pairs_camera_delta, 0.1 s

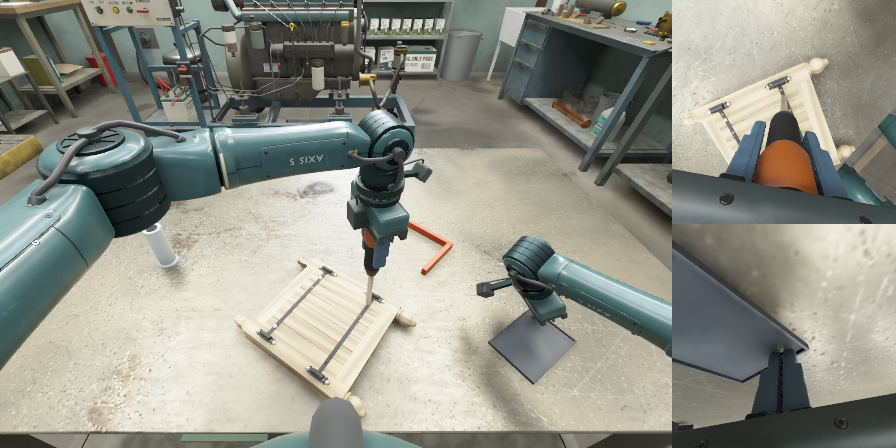R 427 188 644, 50 62 61, -9 -66 75, 2. L 65 48 535, 2 75 67, 33 62 -71, 37. Base. Head 0 41. Camera 582, 0 -75 -66

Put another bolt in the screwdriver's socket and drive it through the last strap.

R: position x=+0 y=+1 z=+1 rotation rx=+0.0 ry=-0.2 rz=+0.1 grip=-2 | L: position x=+0 y=+0 z=+0 rotation rx=-0.2 ry=-0.2 rz=+0.2 grip=-9 | base forward=+0 left=+0 turn_left=+0.0
